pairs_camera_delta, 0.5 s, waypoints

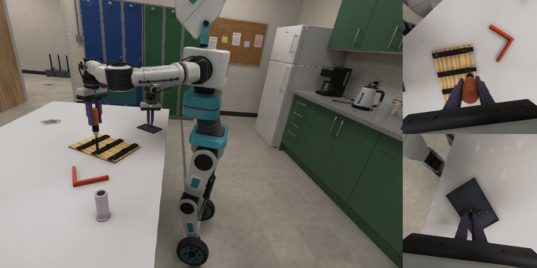R -361 -59 1462, -11 91 40, -92 5 -38, 10. L -510 -60 998, -12 91 40, -39 33 -86, 35. Base. Camera 578, 11 -91 -40

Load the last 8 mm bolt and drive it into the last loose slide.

R: position x=+0 y=+1 z=+0 | L: position x=+2 y=-2 z=+2 rotation rx=+0.0 ry=+0.2 rz=-0.3 grip=-10 | base forward=+0 left=+0 turn_left=+0.0
